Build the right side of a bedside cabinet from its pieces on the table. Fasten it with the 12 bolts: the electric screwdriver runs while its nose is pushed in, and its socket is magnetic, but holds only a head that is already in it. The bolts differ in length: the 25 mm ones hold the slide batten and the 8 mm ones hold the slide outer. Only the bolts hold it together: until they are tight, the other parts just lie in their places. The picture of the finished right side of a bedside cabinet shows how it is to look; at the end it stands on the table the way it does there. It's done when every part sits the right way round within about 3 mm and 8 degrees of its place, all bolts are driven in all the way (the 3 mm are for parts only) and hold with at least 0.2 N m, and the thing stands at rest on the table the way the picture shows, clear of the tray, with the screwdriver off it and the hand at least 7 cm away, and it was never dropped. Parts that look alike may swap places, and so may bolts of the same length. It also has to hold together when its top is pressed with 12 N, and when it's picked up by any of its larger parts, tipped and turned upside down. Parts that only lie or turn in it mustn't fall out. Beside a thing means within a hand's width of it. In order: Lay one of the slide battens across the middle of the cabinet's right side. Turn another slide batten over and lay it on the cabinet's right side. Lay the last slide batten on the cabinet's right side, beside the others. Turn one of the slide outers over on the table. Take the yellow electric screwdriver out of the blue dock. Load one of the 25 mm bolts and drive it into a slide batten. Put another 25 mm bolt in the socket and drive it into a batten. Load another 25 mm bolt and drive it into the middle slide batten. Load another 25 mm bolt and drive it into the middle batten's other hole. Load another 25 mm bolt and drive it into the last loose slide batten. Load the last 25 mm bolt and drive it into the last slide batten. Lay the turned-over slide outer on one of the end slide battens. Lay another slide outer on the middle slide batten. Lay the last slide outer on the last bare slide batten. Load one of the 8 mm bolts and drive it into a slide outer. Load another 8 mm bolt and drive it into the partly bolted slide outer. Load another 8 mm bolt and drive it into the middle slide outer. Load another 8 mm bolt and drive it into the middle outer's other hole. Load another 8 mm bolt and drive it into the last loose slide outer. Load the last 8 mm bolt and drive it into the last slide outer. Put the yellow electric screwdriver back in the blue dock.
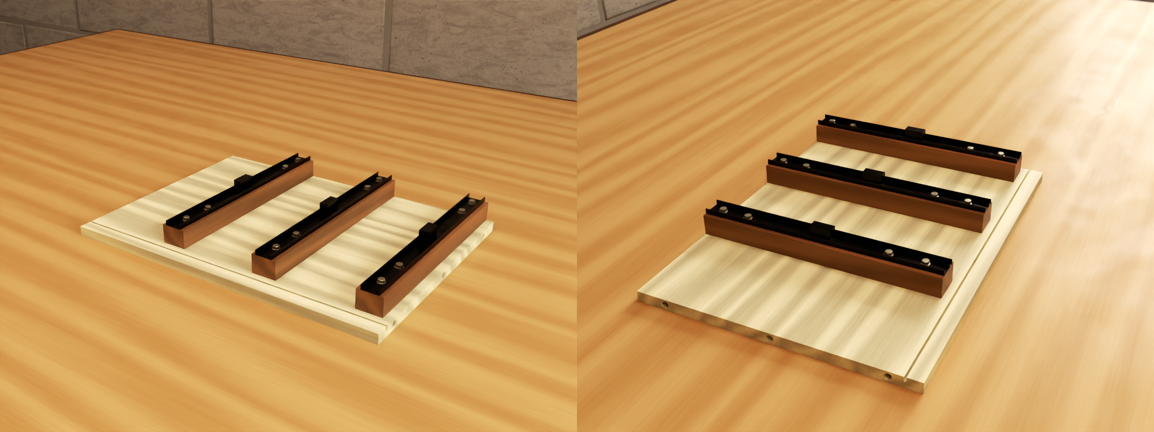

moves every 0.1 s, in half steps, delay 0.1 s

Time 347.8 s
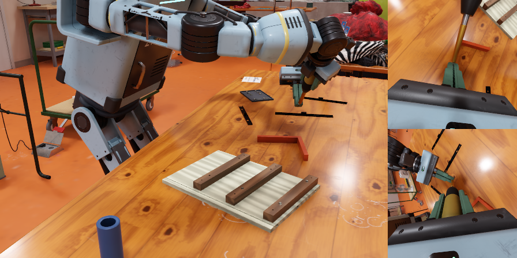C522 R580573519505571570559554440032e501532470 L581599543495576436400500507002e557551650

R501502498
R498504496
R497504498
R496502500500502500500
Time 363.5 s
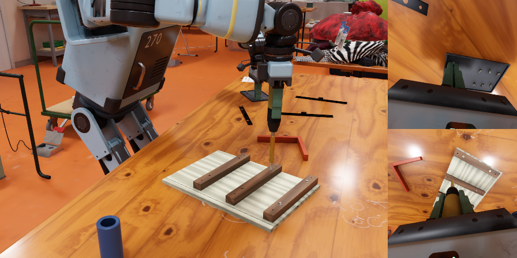C522 R543577459501600500493500400032e469511440 L562618624500600500482500598002e537534691

R499508502
R500508500
hold
hold
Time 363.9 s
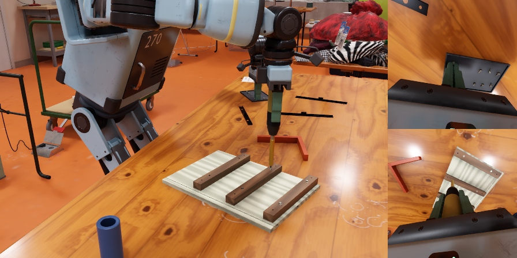C522 R543579459501600500493500400032e469512440 L562618624500600500482500598002e537534691

hold
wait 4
R500502500
R500506500
R500508500
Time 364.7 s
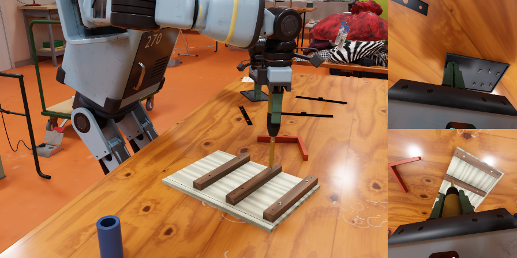C522 R543580459501600500493500400032e469512440 L562618624500600500482500598002e537534691

R502510501
R500516500
R500516500
R500514500
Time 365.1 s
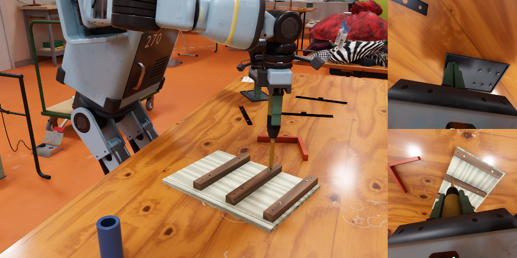C522 R543581459501600500493500400032e469513440 L561618624500600500482500598002e537533691

R500514500
R500516500
hold
R500516500
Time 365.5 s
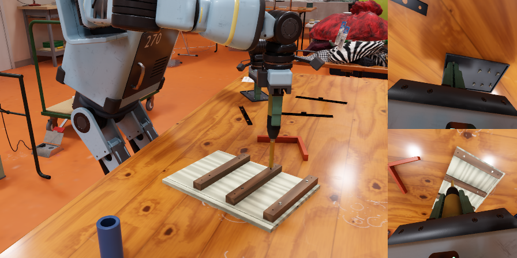C522 R543581459500600500493500400032e470513440 L561618624500600500482500598002e537534691

R500518500
hold
hold
R500518500
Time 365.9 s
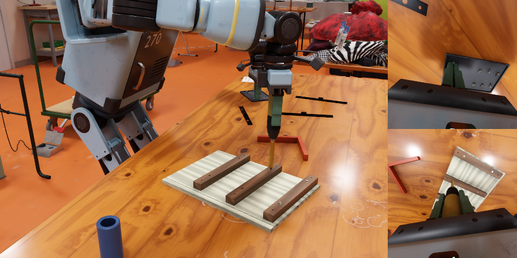C522 R543581459500600500493500400032e470513440 L561618624500600500482500598002e537534691

hold
R500518500
hold
hold
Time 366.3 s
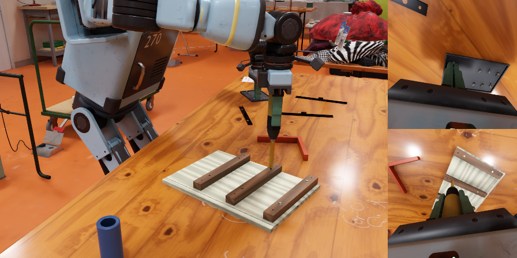C522 R543581459500600500493500400032e470513440 L561618624500600500482500598002e537534691

hold
R498518499
hold
hold
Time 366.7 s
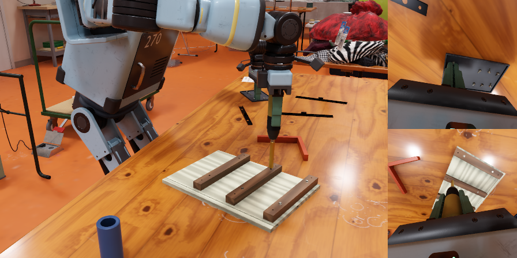C522 R543581459500600500493500400032e470513440 L561618624500600500482500598002e537534691

hold
R500518500
hold
R500520500
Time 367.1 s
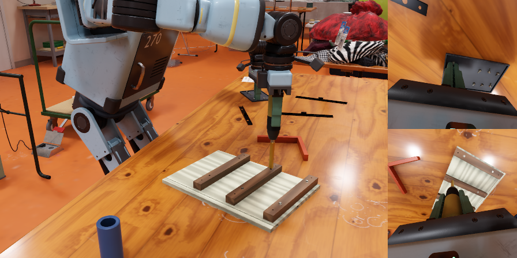C522 R543581459500600500493500400032e470513440 L561618624500600500482500598002e537534691

hold
hold
hold
hold
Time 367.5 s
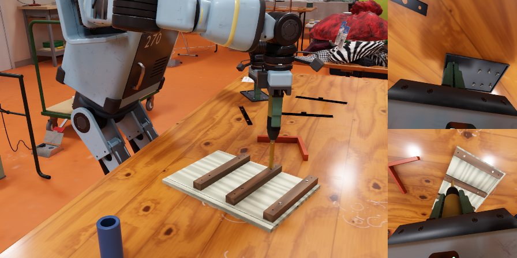C522 R543582459500600500493500400032e470513440 L561618624500600500482500598002e537534691

hold
R500520500
hold
hold
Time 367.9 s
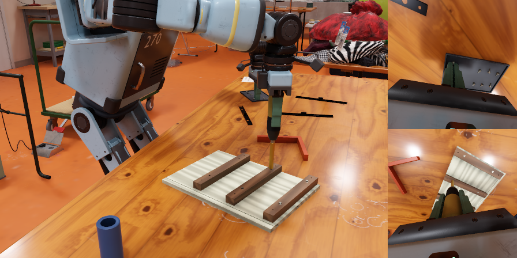C522 R543582459500600500493500400032e470513440 L561618624500600500482500598002e537534691

hold
hold
hold
hold
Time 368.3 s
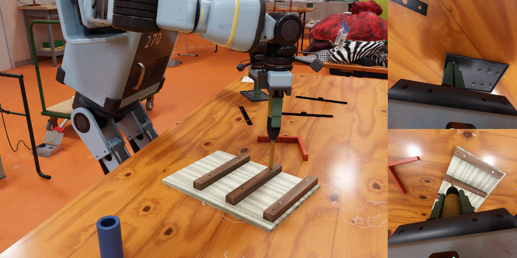C522 R543582459500600500493500400032e470513440 L561618624500600500482500598002e537534691

hold
R500520500
hold
hold
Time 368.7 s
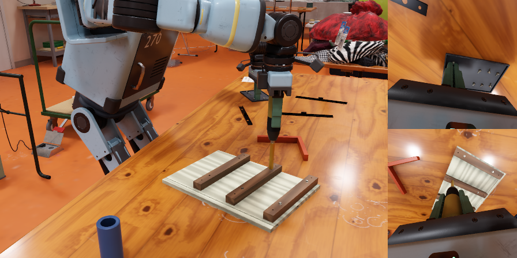C522 R543582459500600500493500400032e470513440 L561618624500600500482500598002e537534691

hold
R498520499
hold
R500522500
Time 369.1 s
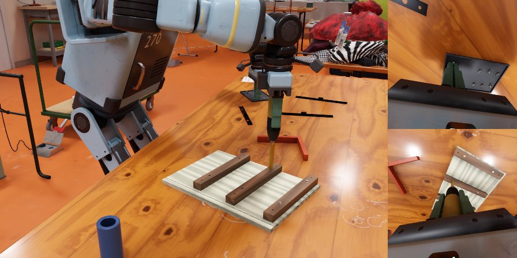C522 R543582459500600500493500400032e470513440 L561618624500600500482500598002e537534691

hold
hold
L501502498
hold
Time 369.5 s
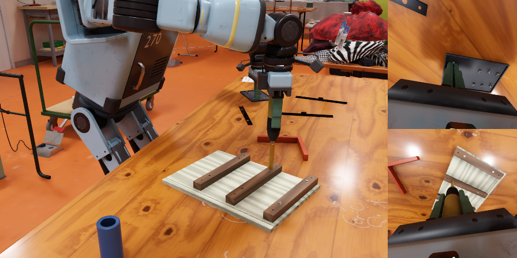C522 R543582459500600499493499400032e470514440 L561618624500600500482500598002e537534691

hold
hold
hold
hold
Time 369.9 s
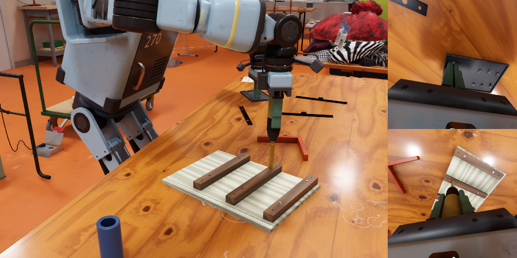C522 R543582459500600500493500400032e470514440 L561618624500600500482500598002e537534691

hold
R500522500
hold
hold
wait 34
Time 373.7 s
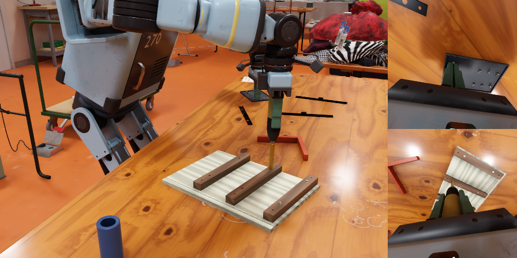C522 R543582459500600499493499400032e470514440 L561618624500600500482500598002e537534691

hold
hold
hold
hold
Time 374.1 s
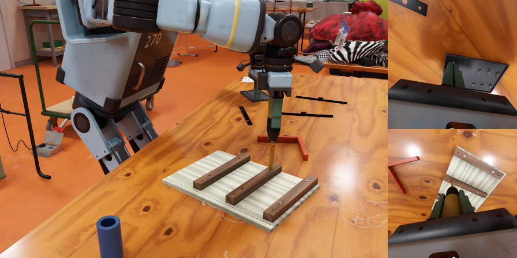C522 R543582459500600499493499400032e470514440 L561618624500600500482500598002e537534691

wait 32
R498518499 L501494498
R499510497 L501478498
R501502498 L503464490497496501500
R500494500 L507462474493488503500
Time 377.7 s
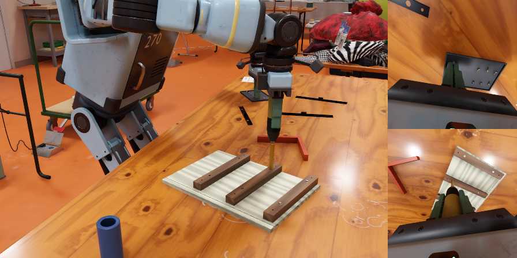C522 R543582459500600500493500400032e470514440 L561615624500600500481500598002e537533692

R502494504497500501500 L511468451490478505500
R508498510490500508500 L520476424483466509500
R517500518483500516500 L525484405478456510500
R525504524478500522500 L527490397475452511500
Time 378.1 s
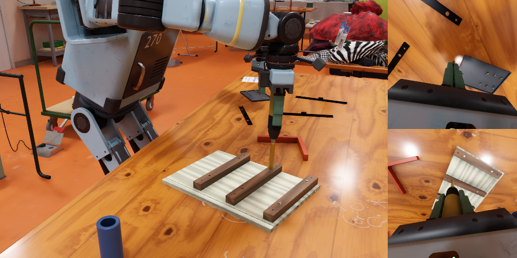C522 R544581460496600495493495400032e472513441 L565608611496599489462508592002e540534688

R526506530473500521500 L526492392474450512500
R524508531473500521500 L526490392476452513500
R521504527477500519500 L527488390475452515500e533526445
R515496518483498516500 L526486392475454518500
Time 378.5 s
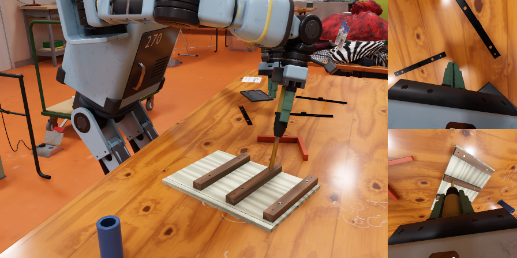C522 R550583466479595476495474403032e489512453 L570606587494595469430518569002e547541678

R510478511490498508500 L527484393476454521500
R504454505e508472514 L527484393475456522500
R509450512510496499500 L528486395477458523500
R524460533532486494500 L527482397477458523500
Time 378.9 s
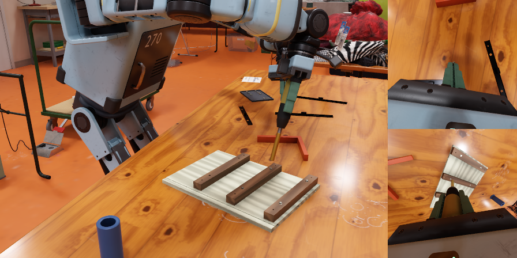C522 R552576469474592471498469405032e495510460 L576602564492587451409514538002e553546665

R538478553548478490500 L521488407479462523500
R546480563557474487500 L518488427482470517500
R545484569559472484500 L513494447488478512500
R547484573559472480500 L510496468493486508500
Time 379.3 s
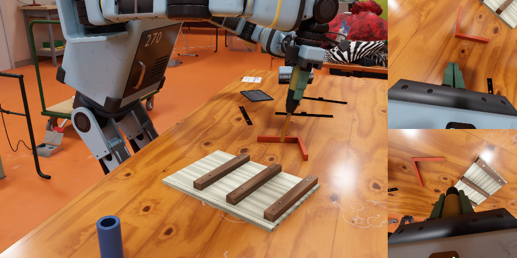C522 R560571480484599503513505401032e494510460 L581599545494578437401502512002e556552652

R548482571558472477500 L505496484495492504500
R547480568556472473500 L501500494
R546480567556474469500
R546478567556476466500
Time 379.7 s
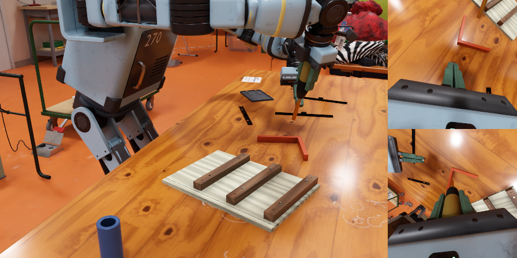C522 R570567495497591542538540416032e496517461 L582599542495576435400500507002e556553649

R541484564549480469500
R533500562537484478500
R522516553523490486500
R509520536
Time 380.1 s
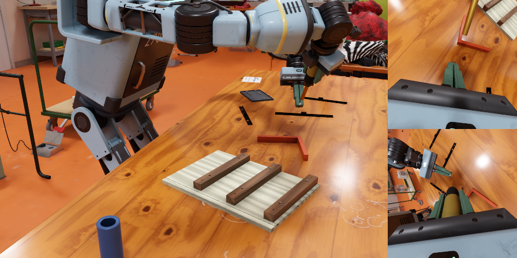C522 R578566509505572569557554439032e498526465 L582599542495576435400500507002e556553649

R500512519504500498500
R499506506
hold
hold
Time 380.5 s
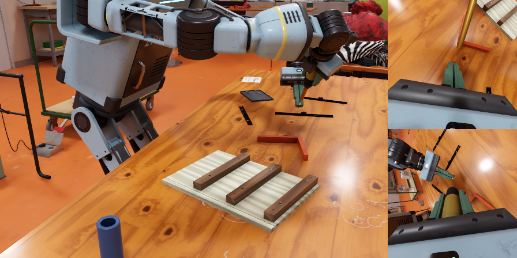C522 R579569512506570571559555440032e499530467 L582599542495576435400500507002e556553649

hold
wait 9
R501504505
R502512513
R502518520
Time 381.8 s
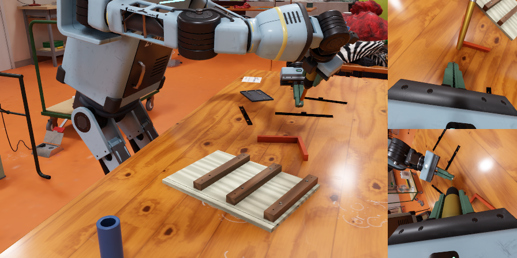C522 R579570514506570571559555440032e499530468 L582599542495576435400500507002e556553649

R504518521
R503514518
R502510513
R502506508 L499498502
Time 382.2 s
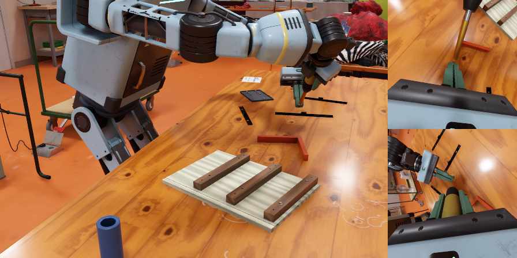C522 R580573518506570571559555440032e500532470 L582599542495576435400500507002e556553649

R501504505
R500500504
R499498506
R500498504
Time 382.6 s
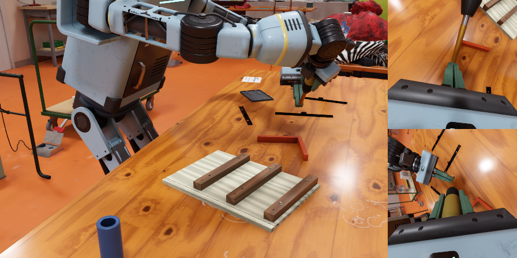C522 R580574519506570571559555440032e500533470 L582599542495576435400500507002e556553650

R503500499
R503502499
R501504498500500500500
R499504497
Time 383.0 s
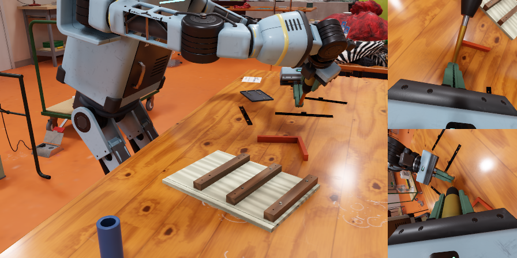C522 R580574519506570571559555441032e501533471 L582599542495576435400500507002e556553650

R497502498
R495500501
hold
R498498503
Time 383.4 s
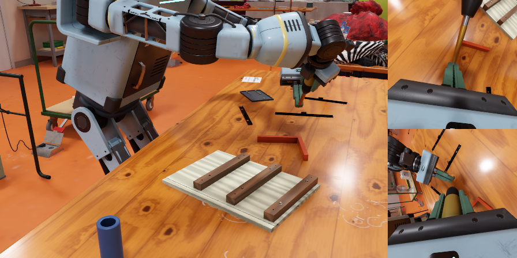C522 R580574518506570571559555441032e500533470 L581599542495576435400500507002e556553650

R501498505
R502498504500506507500
R501500503501516517500
R500502500503526525500
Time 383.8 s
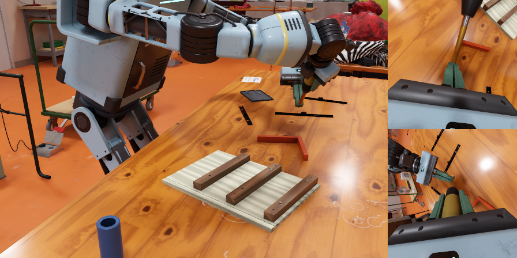C522 R580574519506571571552558437032e500532470 L582599542495576435400500507002e556553650

R500500500504532533500
R501500503503534534500e501490494
R500500504503536534500
R499498502502536536500 L500500500
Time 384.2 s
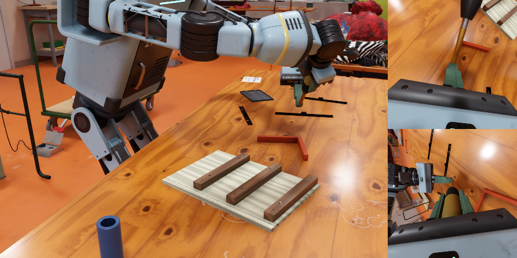C522 R580575519506571570523568430032e500531469 L582599542495576435400500507000e556553650

R500496500503536534500
R499500502504534535500
R499502502503534537500
R501500503502536536500
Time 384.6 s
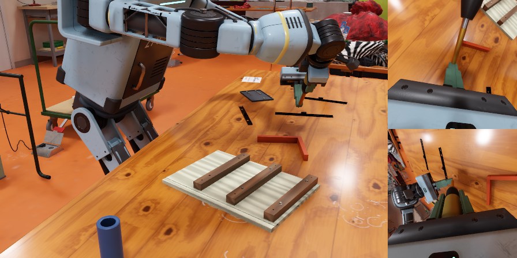C522 R580575519506571570481570431032e501530469 L582599542495576435400500507000e556554650

R499502502503536534500
R499502502504534535500
R499502502504534535500
R501500503503530530500
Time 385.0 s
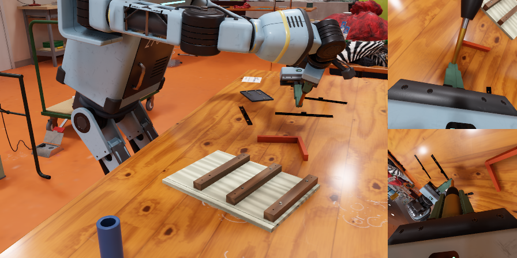C522 R580575519506571570446561443032e501529469 L582599542495576435400500507000e556554650

R501500503501522522500
R501500503500512512500
R501502503500506504500
hold
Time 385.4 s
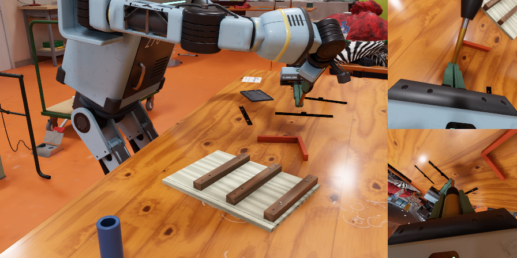C522 R580575519506572570433555450032e501528469 L582599542495576435400500507001e556554650

hold
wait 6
L499498497500500500515
L499498497500500500512
R499500502
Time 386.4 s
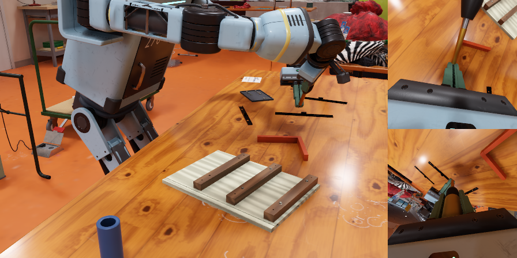C522 R580575519506572570433554450032e501528469 L582599542495577436400500507009e556554650

R502500501501500498500
hold
R500498500 L499502502
hold
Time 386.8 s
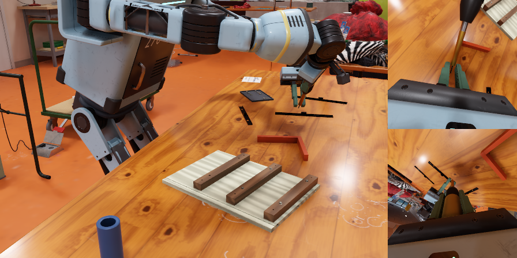C522 R580575519506571570433555450032e501528469 L582599542495576435400500507014e556554649

hold
hold
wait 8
R500490493 L501494510
R498482485 L502484524500500500495
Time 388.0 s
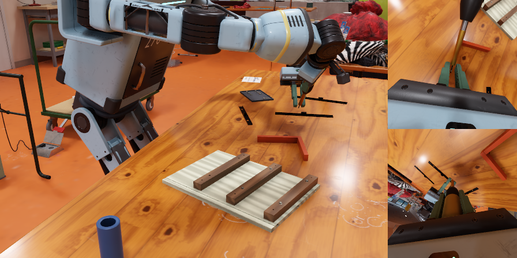C522 R580575519506571570433555450032e501528469 L582599543495576436400500507014e556553650

R489478475498498499500 L501484540502506497500
R477482468495496497500 L499490556505514491500
R462486458489492496500 L493500573512526484500
R443492451483488494500 L488512589521536477500
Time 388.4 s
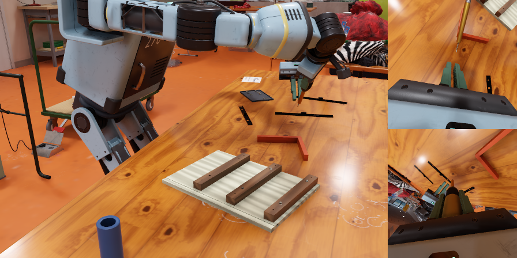C522 R577571513506573568435554447032e499526465 L582596552494578438401504514007e555551656

R429494443479484492500 L487518599523544474500
R423496437477482491500 L488520605524548472500
R421496434477482491500 L489520608525550473500
R419496433477482491500e431470444 L490518609526550476500e482464550
